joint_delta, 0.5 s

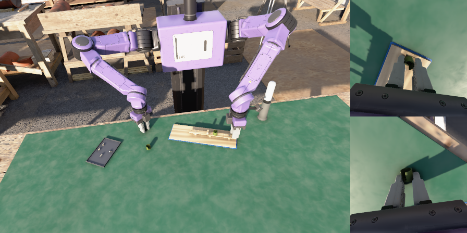R joints 124 70 35 127 -74 -77 34, 388 -293 14, 0 0 -100, -65 76 0, 20. L joints 119 18 39 93 -40 -62 -27, 520 119 43, 0 0 -100, 100 -9 0, 20. Torso joints 667. Base. Camera 1143 -174 779, -73 4 -68, 11 99 -7

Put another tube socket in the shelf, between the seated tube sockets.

R511505500505510488502496 L500500499501499502500510 B500500500
